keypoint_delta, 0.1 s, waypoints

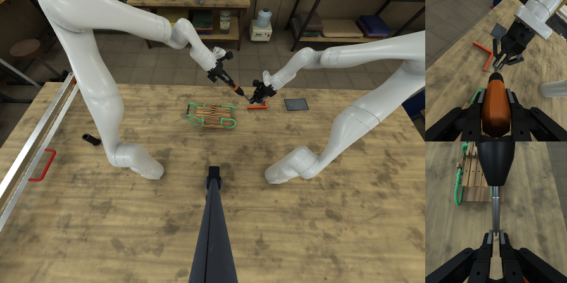R 241 671 570, -51 86 2, 4 0 100, 10. L 93 550 576, 69 72 -4, 35 -39 -85, 33. Camera 803, 0 91 41, 100 0 0

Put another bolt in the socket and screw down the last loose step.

R505505499 L490488501498504509505496492
